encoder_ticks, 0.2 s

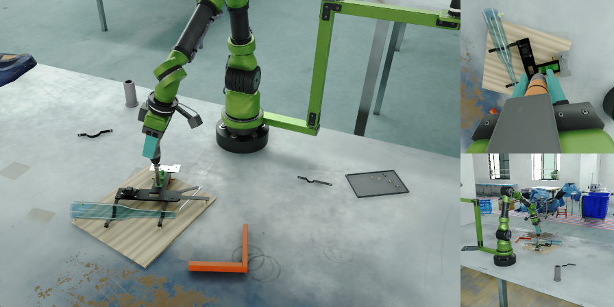R joints 0 6 -7 118 -37 60 64, 348 -102 164, 8 -30 -95, -96 -27 1, 35. Camera 1054 430 787, -73 -33 -60, -41 91 0
2046,2117,1970,3390,1631,2726,2778,35

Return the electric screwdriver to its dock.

2046,2111,1970,3383,1629,2741,2769,25
